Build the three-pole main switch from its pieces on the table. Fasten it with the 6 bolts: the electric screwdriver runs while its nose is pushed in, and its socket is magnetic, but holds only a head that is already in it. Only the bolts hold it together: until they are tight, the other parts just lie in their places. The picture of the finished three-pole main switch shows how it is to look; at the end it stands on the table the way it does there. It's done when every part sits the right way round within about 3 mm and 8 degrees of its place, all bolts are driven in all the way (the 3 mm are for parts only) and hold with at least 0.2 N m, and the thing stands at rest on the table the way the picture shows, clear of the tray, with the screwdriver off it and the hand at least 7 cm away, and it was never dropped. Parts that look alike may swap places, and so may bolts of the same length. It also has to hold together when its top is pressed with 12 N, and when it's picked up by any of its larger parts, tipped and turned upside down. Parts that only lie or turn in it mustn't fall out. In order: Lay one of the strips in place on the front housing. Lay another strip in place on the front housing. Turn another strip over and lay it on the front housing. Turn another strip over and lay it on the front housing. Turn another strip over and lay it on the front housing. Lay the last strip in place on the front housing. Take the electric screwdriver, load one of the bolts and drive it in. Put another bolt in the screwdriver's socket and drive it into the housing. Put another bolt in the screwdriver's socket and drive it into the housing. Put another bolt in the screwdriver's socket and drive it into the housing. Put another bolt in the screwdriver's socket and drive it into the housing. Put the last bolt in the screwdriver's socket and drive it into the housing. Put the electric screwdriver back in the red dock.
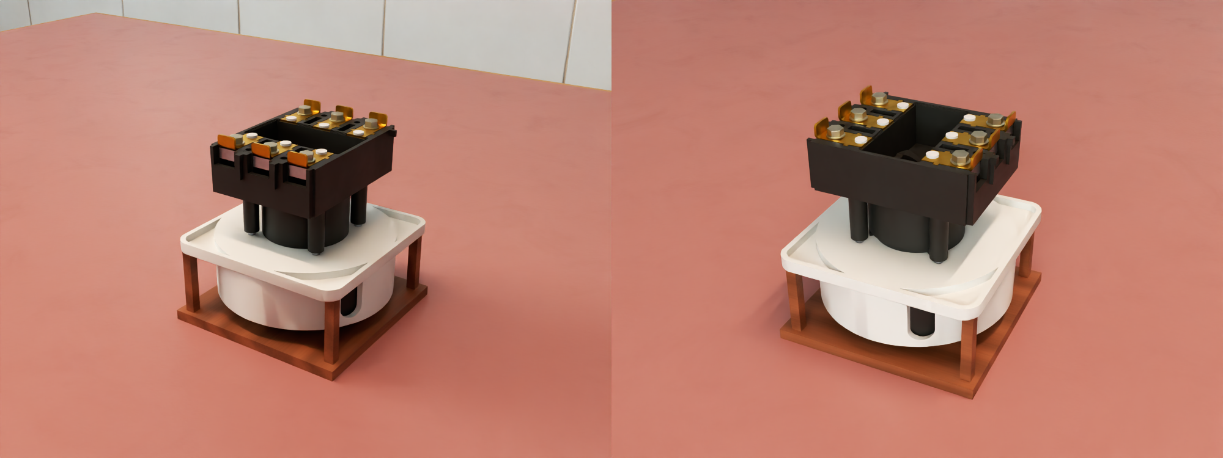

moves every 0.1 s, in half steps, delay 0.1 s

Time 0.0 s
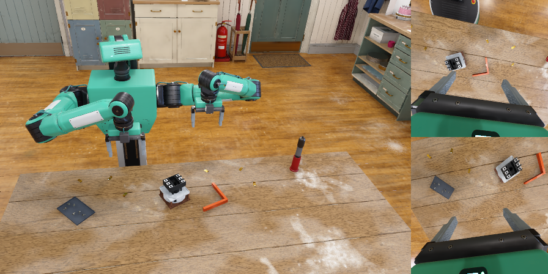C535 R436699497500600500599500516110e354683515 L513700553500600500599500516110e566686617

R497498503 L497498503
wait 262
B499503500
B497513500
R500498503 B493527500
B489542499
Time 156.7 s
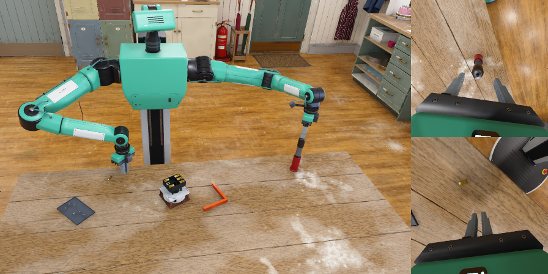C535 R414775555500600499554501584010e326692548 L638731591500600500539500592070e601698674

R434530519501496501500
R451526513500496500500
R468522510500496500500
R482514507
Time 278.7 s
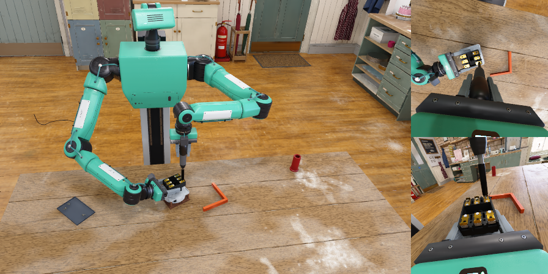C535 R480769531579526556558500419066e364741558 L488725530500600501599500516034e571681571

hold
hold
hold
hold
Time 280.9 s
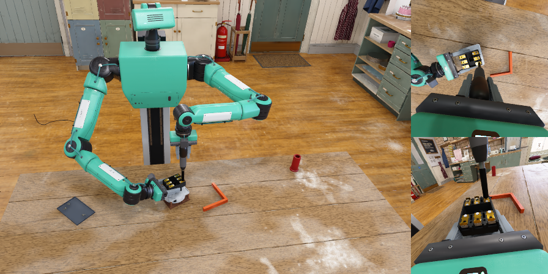C535 R480769531579526556558500419066e364741557 L488727530500600501599500516034e571682572

L500508503
hold
hold
hold
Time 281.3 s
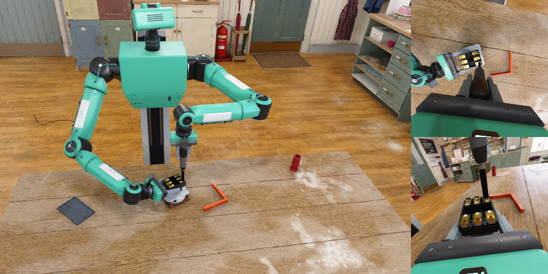C535 R480769531579526556558500419066e364741557 L489727530500600501599500516034e571683572

hold
hold
L500508503
hold
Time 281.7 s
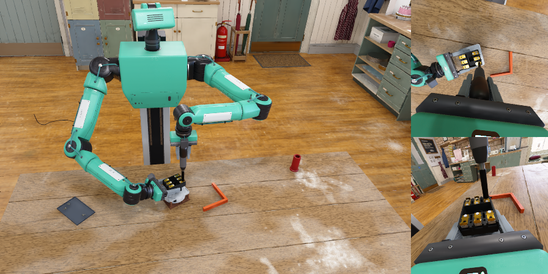C535 R480769531579526556558500419066e364741557 L489728530500600501599500516034e571683572

hold
hold
hold
L499508501
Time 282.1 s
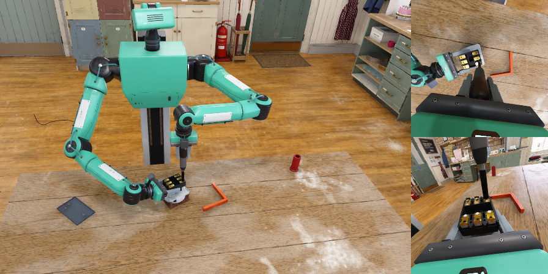C535 R480769531579526556558500418066e364741557 L489728530500600501599500516034e571683572

hold
hold
hold
L500508503
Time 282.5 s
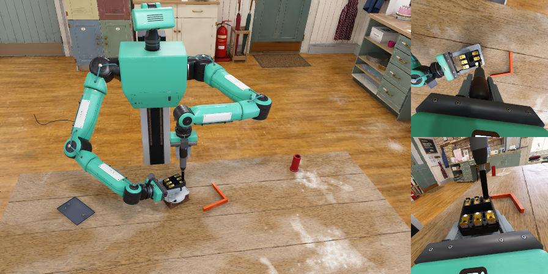C535 R480769531579526556558500418066e364741557 L489728530500600501599500516034e571683572

hold
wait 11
Le492550500
Re501496493
hold
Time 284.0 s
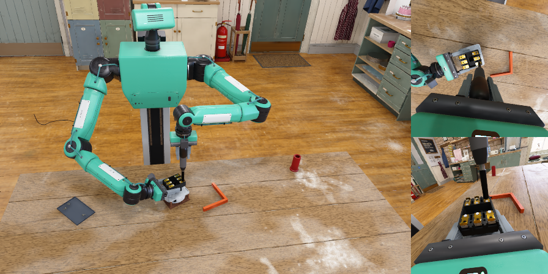C535 R480769531579526556558500418066e364742557 L489728530500600501599500516034e570686572

hold
hold
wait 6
L499498501
L499490501
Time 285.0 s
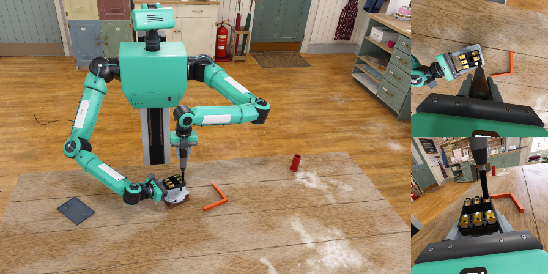C535 R480769531579526556558500418066e364741557 L489728530500600501599500516034e570688572

L499484501
L499476501
L500462503e501468496
R499498501500500500500 L500460503e503454497
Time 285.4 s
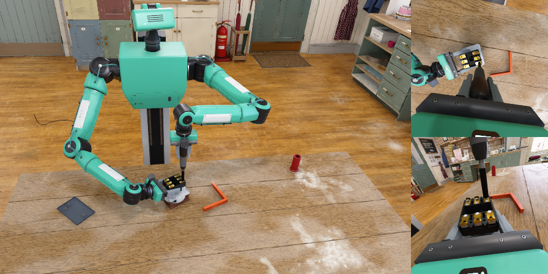C535 R480769531579526556558500419066e364741557 L489726530500600501599500516034e570687571

L499464504
R500498503500500500524 L497474503
L497486503
hold
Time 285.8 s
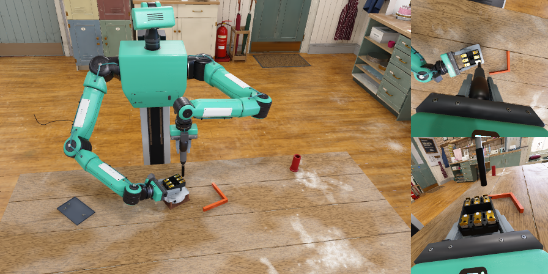C535 R480769531579526556558500419076e364740557 L489719530500600501599500516034e570680571

R499498501
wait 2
R497498500
R489496494
R474490486
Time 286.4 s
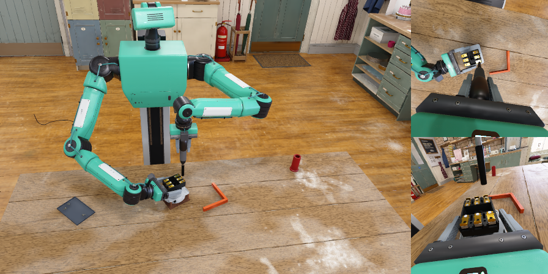C535 R480769531579526556558500419090e364740557 L488718530500600501599500516034e570680571

R459486473
R449478466
R447464468499500501500
R446456472496500504460 L500496503
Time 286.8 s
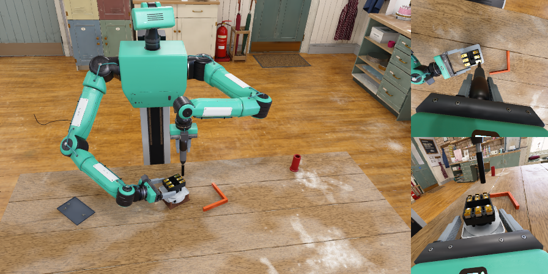C535 R472767525579526556558500418090e360738556 L488718530500600501599500516034e570680571

R431470479489500514460
R414494485485500524460
R404510486482500527460
R404518486482498527464
